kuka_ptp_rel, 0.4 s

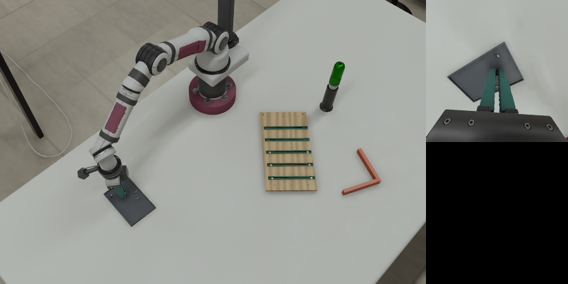R joints 81 58 73 -13 61 -151, 85 -484 20, 4 5 -100, -78 63 0, 6. Camera 769 -769 1345, -39 39 -83, 71 71 0

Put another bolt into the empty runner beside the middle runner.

PTP_REL {A1 -7.91, A2 -7.55, A3 8.69, A4 -9.09, A5 -0.04, A6 14.19}
GRIP(0.0)
